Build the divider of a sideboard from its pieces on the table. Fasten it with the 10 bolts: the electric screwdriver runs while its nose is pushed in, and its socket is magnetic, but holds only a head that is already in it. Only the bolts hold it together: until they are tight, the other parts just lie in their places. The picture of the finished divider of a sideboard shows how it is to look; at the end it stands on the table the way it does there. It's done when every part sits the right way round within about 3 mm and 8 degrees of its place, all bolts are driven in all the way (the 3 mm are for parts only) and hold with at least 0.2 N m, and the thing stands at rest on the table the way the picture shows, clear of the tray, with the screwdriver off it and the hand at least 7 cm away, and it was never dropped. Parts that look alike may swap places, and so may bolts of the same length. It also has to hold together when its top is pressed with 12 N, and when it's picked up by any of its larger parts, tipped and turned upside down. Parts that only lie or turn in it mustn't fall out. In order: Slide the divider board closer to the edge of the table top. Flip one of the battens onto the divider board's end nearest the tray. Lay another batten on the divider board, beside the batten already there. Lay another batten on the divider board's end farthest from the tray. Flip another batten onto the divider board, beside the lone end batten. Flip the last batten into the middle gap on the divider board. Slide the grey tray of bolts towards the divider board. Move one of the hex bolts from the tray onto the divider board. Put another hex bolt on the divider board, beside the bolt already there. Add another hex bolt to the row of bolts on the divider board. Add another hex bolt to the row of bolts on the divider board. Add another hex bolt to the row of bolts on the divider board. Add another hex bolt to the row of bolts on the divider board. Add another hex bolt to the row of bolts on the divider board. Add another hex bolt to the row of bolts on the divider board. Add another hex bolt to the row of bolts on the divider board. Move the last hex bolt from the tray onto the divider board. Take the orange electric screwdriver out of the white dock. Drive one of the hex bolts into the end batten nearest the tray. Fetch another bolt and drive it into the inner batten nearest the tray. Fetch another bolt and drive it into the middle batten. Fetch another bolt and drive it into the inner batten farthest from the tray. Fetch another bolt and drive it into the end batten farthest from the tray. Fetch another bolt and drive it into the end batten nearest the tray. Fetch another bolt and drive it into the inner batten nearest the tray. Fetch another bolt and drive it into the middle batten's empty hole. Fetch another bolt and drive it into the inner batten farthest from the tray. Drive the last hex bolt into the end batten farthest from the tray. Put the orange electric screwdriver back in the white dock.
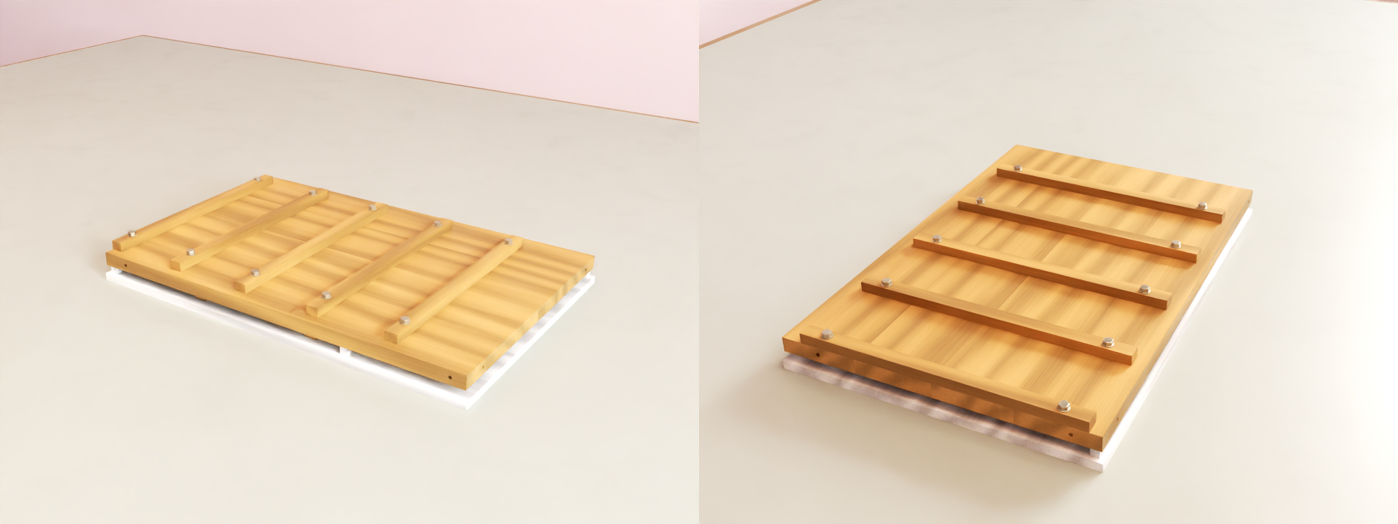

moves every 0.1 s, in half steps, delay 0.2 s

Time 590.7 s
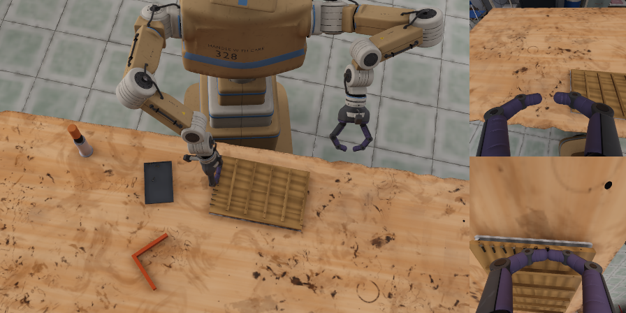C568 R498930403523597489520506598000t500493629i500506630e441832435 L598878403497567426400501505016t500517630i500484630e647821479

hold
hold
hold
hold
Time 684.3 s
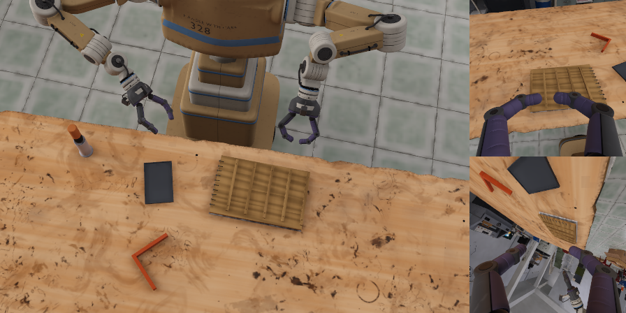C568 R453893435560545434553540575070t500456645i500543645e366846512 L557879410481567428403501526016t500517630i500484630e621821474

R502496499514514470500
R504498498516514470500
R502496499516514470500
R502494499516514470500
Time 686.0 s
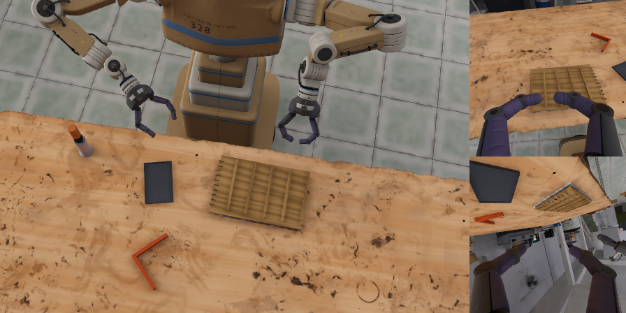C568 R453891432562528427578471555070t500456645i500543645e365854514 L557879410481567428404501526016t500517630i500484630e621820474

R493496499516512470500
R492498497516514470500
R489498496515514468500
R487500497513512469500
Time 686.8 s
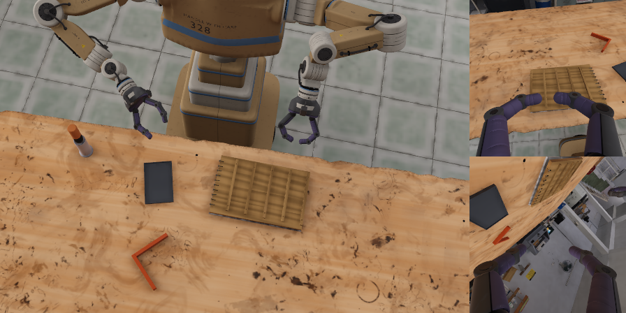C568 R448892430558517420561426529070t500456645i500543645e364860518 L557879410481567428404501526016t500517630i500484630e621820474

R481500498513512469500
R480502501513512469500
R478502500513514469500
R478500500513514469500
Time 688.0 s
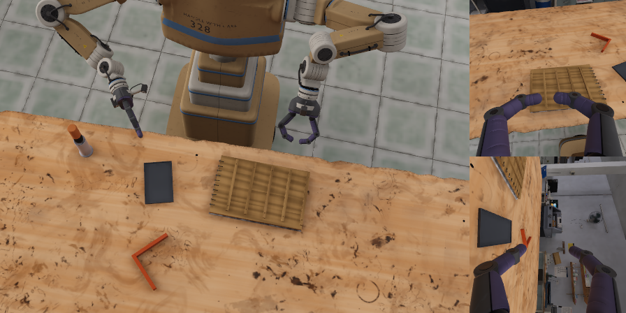C568 R433893430541505409495400492070t500456645i500543645e364866524 L557879410481567428403501526016t500517630i500484630e621820473

R470508506508514467500
R469508509508514467500e500508500
R469506509508514467500
R468504507508514467500
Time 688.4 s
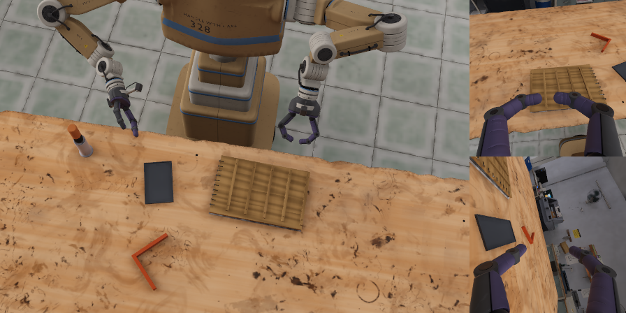C568 R426896430533502406469406487070t500456645i500543645e364868526 L557879410481567428404501526016t500517630i500484630e621820473

R469506509508514467500
R468510512505514466500
R466508513505514466500
R462506514505514466500
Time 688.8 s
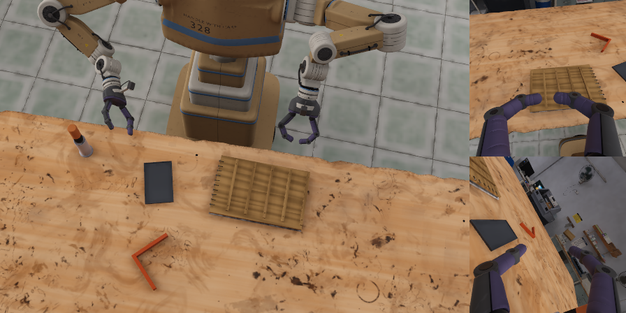C568 R419897432524501403445418485070t500456645i500543645e363870527 L557879410481567428404501526016t500517630i500484630e621820474

R461506515503514467500
R461508515503514467500
R462508517503514465500
R463510519503516465500
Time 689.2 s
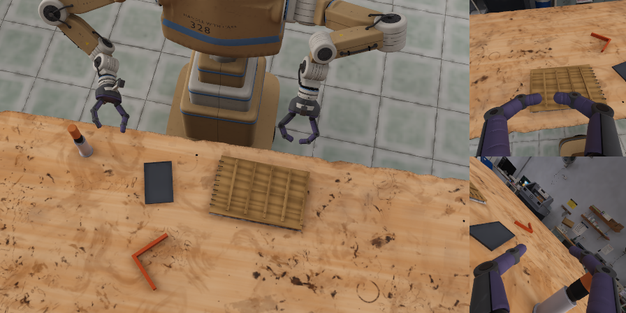C568 R410900435514500401424436489070t500456645i500543645e363871530 L557879410481567428404501526016t500517630i500484630e621820474

R463510521501516466500
R471506517502512472500
R485502510502506486500
hold
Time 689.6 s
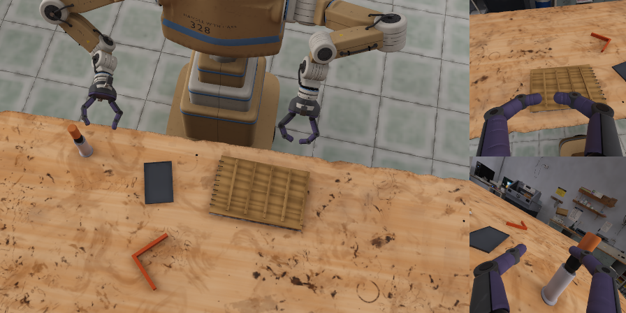C568 R401902439503499400410457497070t500456645i500543645e363872533 L557879410481567428404501526016t500517630i500484630e621820474

hold
hold
hold
R490500507498504492500
R472506516497510477500
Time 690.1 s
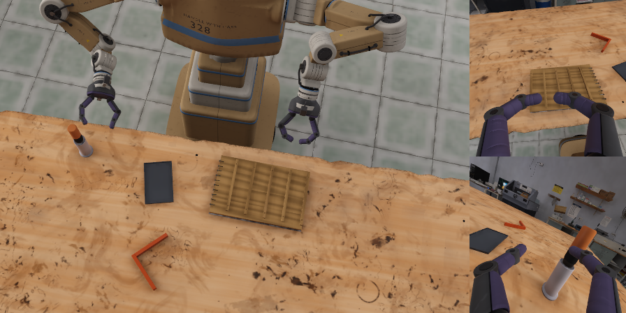C568 R400902439502500400408461499070t500456645i500543645e363872534 L557879410481567428403501526016t500517630i500484630e621820474

R460508523497514468500
R458506523499516467500e500508522
R460506523498514470500
R467504523497514472500e502506521
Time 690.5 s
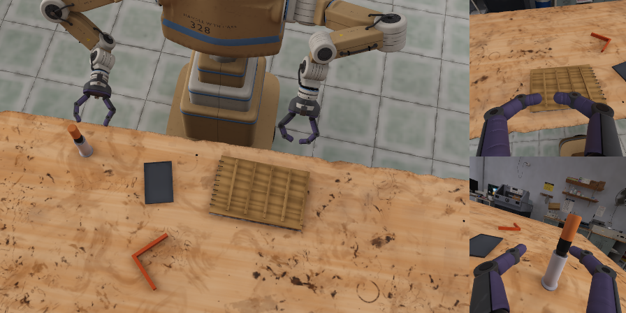C568 R393904443494499400403478506070t500456645i500543645e363873535 L557879410481567428404501526016t500517630i500484630e621820474

R476502519498510479500
R485502514499506485500
R492500506498504492500
hold
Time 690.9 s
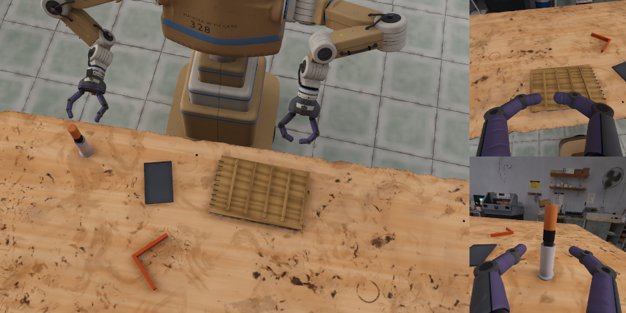C568 R386905447486500401401497514070t500456645i500543645e364874540 L557879410481567428403501526016t500517630i500484630e621820474

hold
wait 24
Rt500504495i500496495
R502496495t500505500i500493500e500504504
R502494486t500512499i500482498
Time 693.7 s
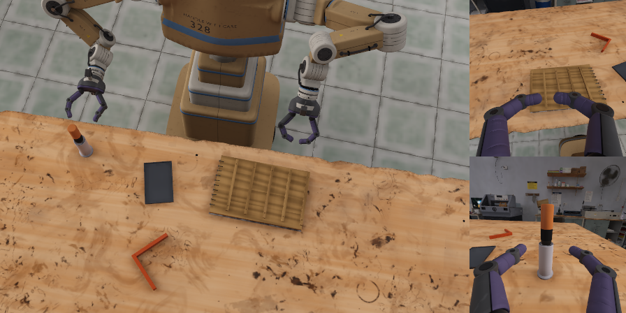C568 R386906447484499401401499516070t500456645i500543645e364874540 L557879410481567428403501526016t500517630i500484630e621820474

R498496470t500520496i500472493
R498496456498500501500t500519493i500473490
R499496449t500516493i500477489
R498496447498500501500t500508495i500489486
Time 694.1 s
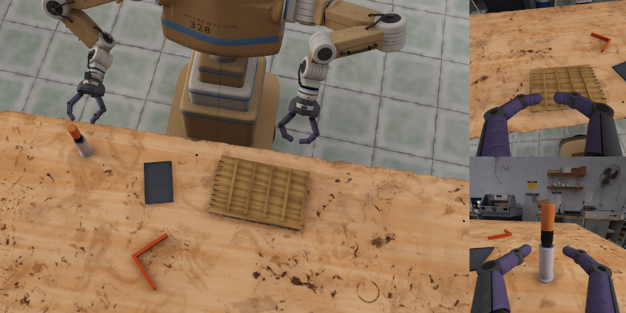C568 R385905443484499401401499516041t500469642i500527643e364875540 L557879410481567428403501526016t500517630i500484630e621820474

R497498454t500487498i500520495
R494500462t500486494
R492496471t500487496
R495496478t500495497i500510501
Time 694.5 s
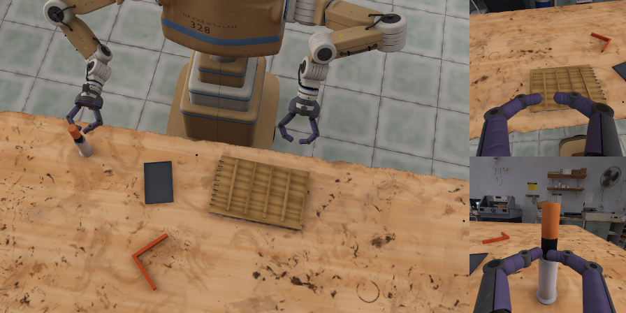C568 R385905432484497401401499516010t500482635i500509628e365878534 L557879410481567428403501526016t500517630i500484630e621820474

R499494485
R500494491t500499500
R501496497t500500499
hold
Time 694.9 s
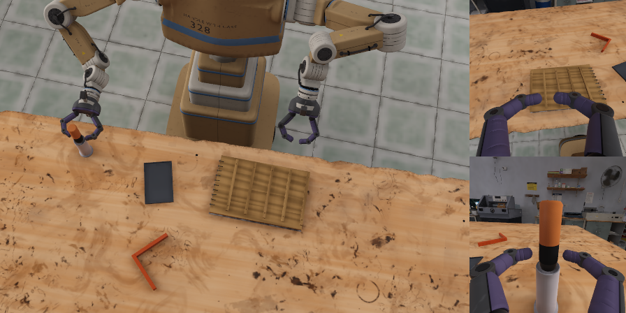C568 R383905426484498401401499516045t500469631i500530631e366879531 L557879410481567428403501526016t500517630i500484630e621820474

Rt500500499
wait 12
Rt500503500i500496500
R502498504
R500498504i500495500
R500496504t500506500i500495500
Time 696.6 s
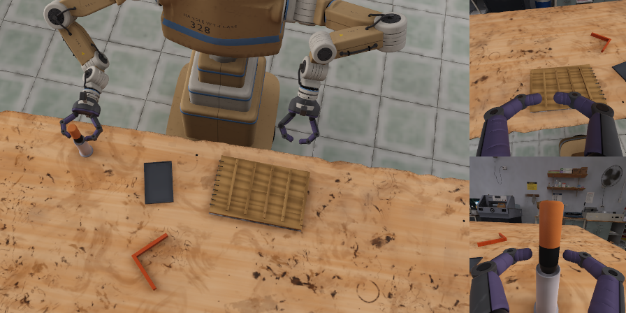C568 R383905425484498401401499516043t500470630i500529631e366879531 L557879410481567428403501526016t500517630i500484630e621820474

Ri500496500
Rt500502499i500497499
Rt500504497i500491496
Rt500509495i500484492
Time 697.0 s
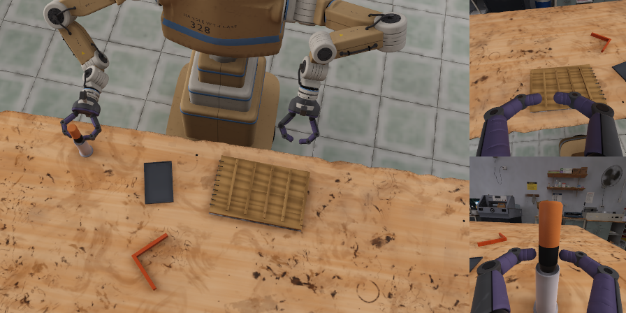C568 R383905426484498401401499516032t500475630i500524631e366879531 L557879410481567428403501526016t500517630i500484630e621820474

Rt500511496i500483492
Rt500499502i500503502
Ri500500501
Rt500504499i500491497
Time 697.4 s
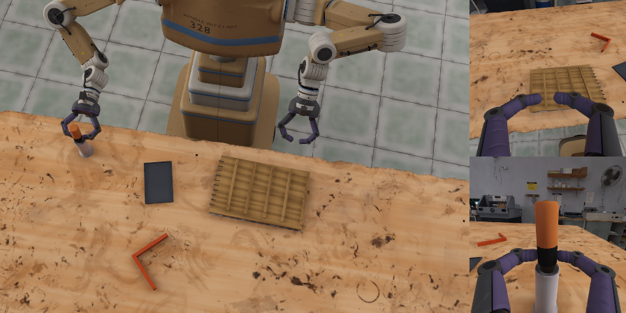C568 R383905426484498401401499516025t500478628i500520629e366879531 L557879410481567428403501526016t500517630i500484630e621820474

Rt500510495i500481491
Rt500513493i500479488
Rt500514493i500479488
Ri500479489
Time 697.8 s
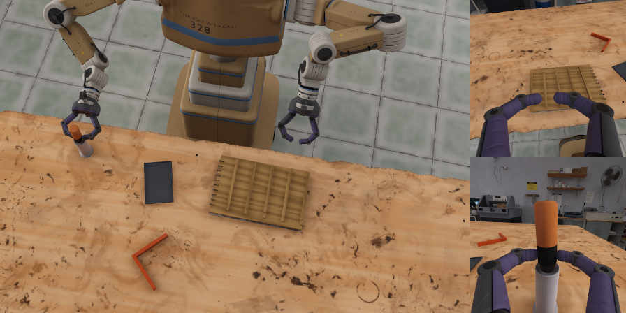C568 R383905426484498401401499516024t500478629i500519629e366879532 L557879410481567428403501526016t500517630i500484630e621820474

hold
hold
Ri500478488
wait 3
R501494502
R501488502
R500482500
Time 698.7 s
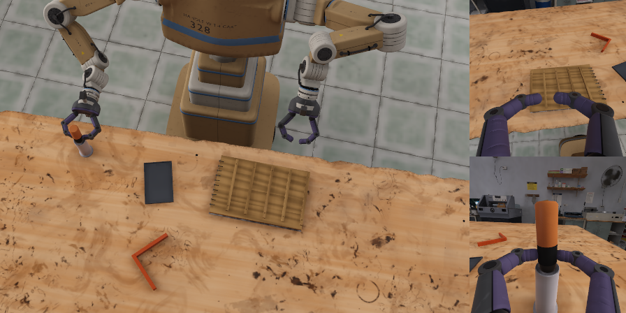C568 R383905426484498401401499516024t500479629i500520630e366879532 L557879410481567428403501526016t500517630i500484630e621820474

R500474500
R501464502
R501454502
R502444504
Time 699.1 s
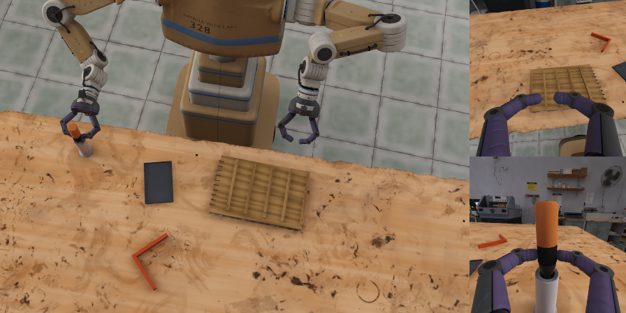C568 R383901426484498401401499516024t500479629i500519630e365877532 L557879410481567428403501526016t500517630i500484630e621820474

R504436503
R503428501
R502426499
R502430499
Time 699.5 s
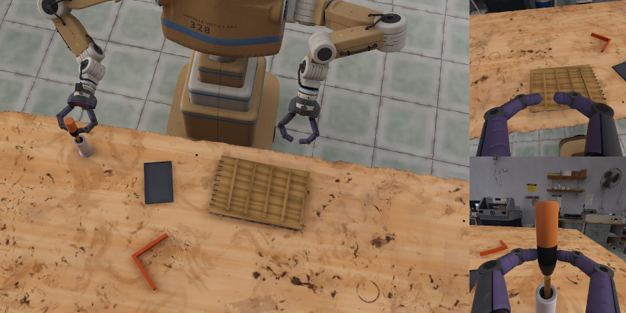C568 R383890426484498401401499516024t500479629i500519630e363871535 L557879410481567428403501526016t500517630i500484630e621820474

R503442501
R503460501
R503472501
hold
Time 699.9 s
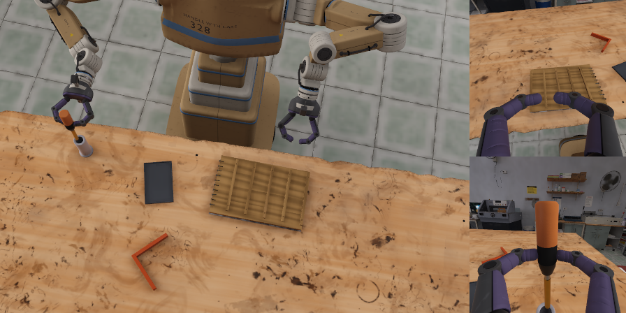C568 R383876425484498401401499516024t500479629i500519630e361864538 L557879410481567428403501526016t500517630i500484630e621820474

hold
R502496504
hold
hold
hold
